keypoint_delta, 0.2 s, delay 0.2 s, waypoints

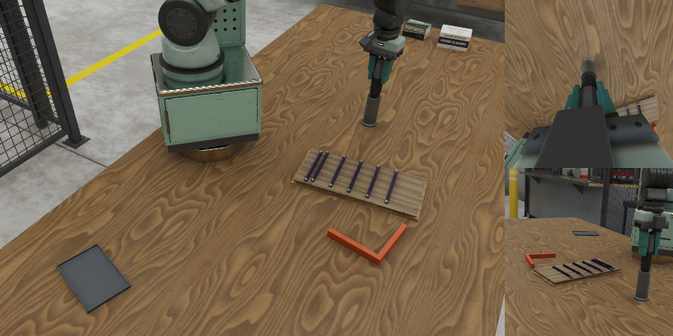R 362 649 1175, 3 100 2, 79 -1 -62, 30. Camera 809, 1 65 76, 100 -1 0

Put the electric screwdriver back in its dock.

R500501500476501517523500480
